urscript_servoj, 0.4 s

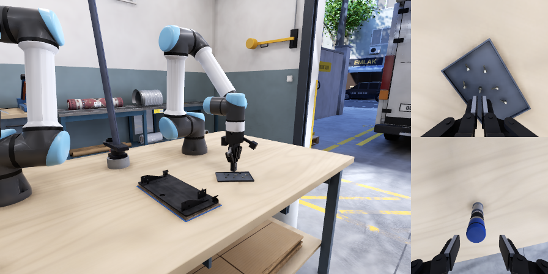R joints -26 -14 117 102 90 -12, 457 -465 250, 0 0 -100, 25 97 0, 60. L joints -4 4 135 139 90 -166, 451 311 48, -1 0 -100, 31 -95 0, 6. Camera 1067 -408 379, -72 66 -22, 67 74 0
servoj([-0.4606, -0.2513, 2.0387, 1.7866, 1.5626, -0.2030]) # right
rq_move(76) # right
servoj([-0.0650, 0.0709, 2.3626, 2.4254, 1.5683, -2.8887]) # left
rq_move(237) # left

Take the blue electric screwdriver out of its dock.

servoj([-0.4654, -0.2422, 2.0536, 1.8151, 1.5680, -0.2076]) # right
rq_move(231) # left
